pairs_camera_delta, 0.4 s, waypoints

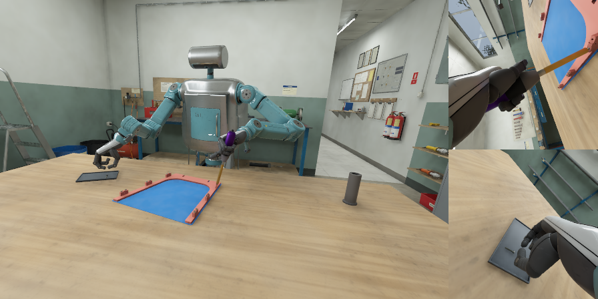R -515 89 895, -3 99 15, -96 1 -27, 0, tips 18 37 106, 19 58 108, 7 43 74. L 12 27 717, -3 65 -76, 97 21 15, 0, tips 65 -96 79, 21 -30 76, 5 -27 63. Base. Camera 353, 4 -97 -24

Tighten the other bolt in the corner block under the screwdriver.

R: position x=+0 y=+0 z=+0 thumb thumb_x=+0 thumb_y=+0 thumb_z=+0 index index_x=-1 index_y=+0 index_z=-1 middle middle_x=+0 middle_y=+0 middle_z=+0 | L: position x=-6 y=-2 z=+0 rotation rx=-1.8 ry=+7.1 rz=+3.7 grip=+1 thumb thumb_x=-1 thumb_y=+0 thumb_z=+1 index index_x=+1 index_y=+0 index_z=-9 middle middle_x=+0 middle_y=-5 middle_z=-5
